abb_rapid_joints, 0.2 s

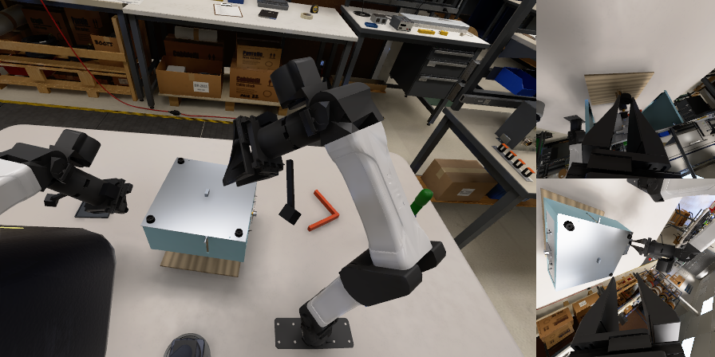R joints 34 -6 59 87 62 18, 221 -80 1132, 21 71 -67, -51 67 54, 34. L joints 12 -22 118 60 64 -83, 311 210 914, 25 -50 -83, 94 -9 34, 18. Camera -126 -86 1497, 70 -11 -71, -4 -99 12
T_ROB_R: MoveAbsJ [34.1,-6.3,58.6,87.5,61.9,18.2], vmax, fine, tool0;
T_ROB_R: g_MoveTo 34.1;
T_ROB_L: MoveAbsJ [12.5,-21.7,118.1,60.4,64.4,-82.9], vmax, fine, tool0;
T_ROB_L: g_MoveTo 18.2;

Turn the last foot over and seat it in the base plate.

T_ROB_R: MoveAbsJ [29.5,-5.0,51.4,87.2,53.7,24.2], vmax, fine, tool0;
T_ROB_L: MoveAbsJ [15.5,-29.4,120.4,51.2,63.0,-75.4], vmax, fine, tool0;
T_ROB_L: g_MoveTo 15.8;
